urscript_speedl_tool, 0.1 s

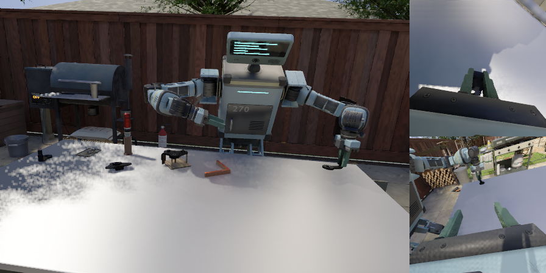R 89 281 1197, 95 30 -1, -2 3 -100, 72. L 655 436 1167, -3 100 0, 16 1 -99, 20. Base. Camera 522, 1 28 96, 100 -5 0

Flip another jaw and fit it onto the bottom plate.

speedl(in_tool([0.106, 0.013, 0.186, 0.04, 0.79, 0.17]), a=5) # right
rq_move(87) # right
speedl(in_tool([-0.154, -0.064, -0.048, 0.22, -0.90, -0.36]), a=5) # left
rq_move(255) # left
set_base([0.000, 0.000, 0.00])
